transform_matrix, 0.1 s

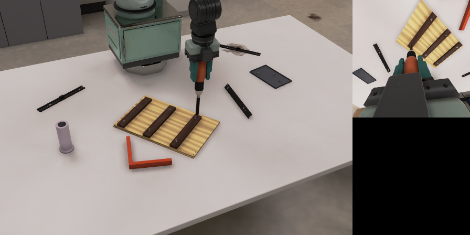R 454 21 202, -1 1 -100, -11 -99 0, 35. Camera 1382 -508 884, -70 34 -63, 42 91 2
matrix: 0.994 -0.107 -0.008 0.454 -0.107 -0.994 0.005 0.021 -0.008 -0.004 -1.000 0.202; gripper: 0.035

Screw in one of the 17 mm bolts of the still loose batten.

matrix: 0.994 -0.107 -0.009 0.455 -0.107 -0.994 0.004 0.020 -0.009 -0.003 -1.000 0.200; gripper: 0.000
